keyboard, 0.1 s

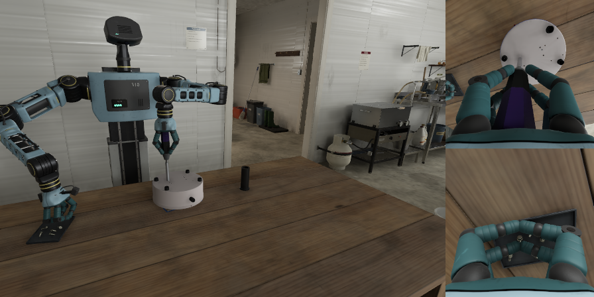R -551 546 814, 19 98 -1, -3 0 -100, 0, tips 19 -5 107, 19 5 106, -19 5 108, -19 -6 108. L -221 331 1014, 0 100 0, 100 0 10, 16, tips 19 16 131, 19 -16 131, -19 -16 131, -19 16 131. Base. Camera 1320, 1 30 95, 100 -2 0

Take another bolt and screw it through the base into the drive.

L> r2 z2 middle 0 -1 0
